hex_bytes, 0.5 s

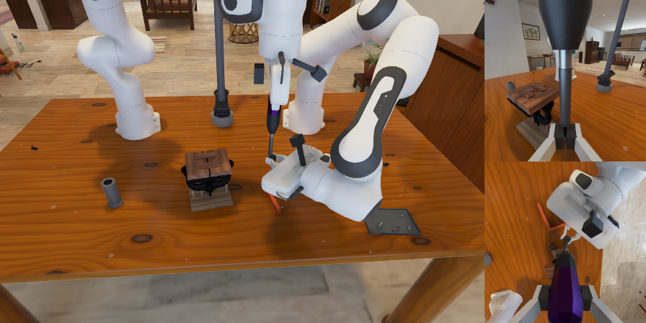R 82 311 621, 0 100 0, -3 0 -100, 32. L 89 487 615, -76 0 65, 65 0 76, 3. Camera 669, 1 63 78, 100 -1 0

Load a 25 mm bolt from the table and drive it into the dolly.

8007FF7EF800800800B507F47FF7F3800800800C7B
